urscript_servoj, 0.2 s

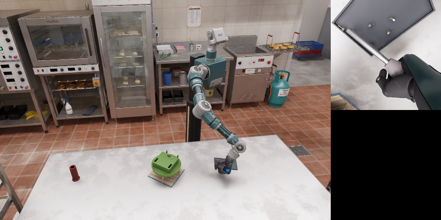R joints 68 35 -100 51 61 -84 -27, 533 -416 44, -46 -83 -32, 32 19 -93, 0, tips 35 62 103, 20 36 70, 5 34 70, -9 30 66, -21 29 65. Torso joints 740. Base. Camera 1192 -1247 1069, -71 50 -50, 59 81 -2
servoj([1.1786, 0.6174, -1.7431, 0.8979, 1.0644, -1.4618, -0.4766])
rq_move(255)
set_thumb([0.035, 0.062, 0.103])
set_index([0.020, 0.036, 0.070])
set_middle([0.005, 0.034, 0.070])
set_ring([-0.009, 0.030, 0.066])
set_little([-0.021, 0.029, 0.065])
set_torso([0.740])
set_base([0.000, 0.000, 0.0000])

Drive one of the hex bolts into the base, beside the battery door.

servoj([1.1780, 0.6280, -1.7448, 0.9164, 1.0561, -1.4487, -0.4779])
set_thumb([0.035, 0.064, 0.102])
set_index([0.021, 0.046, 0.055])
set_middle([0.005, 0.047, 0.059])
set_ring([-0.010, 0.044, 0.055])
set_little([-0.021, 0.039, 0.046])
set_base([0.000, 0.000, 0.0001])
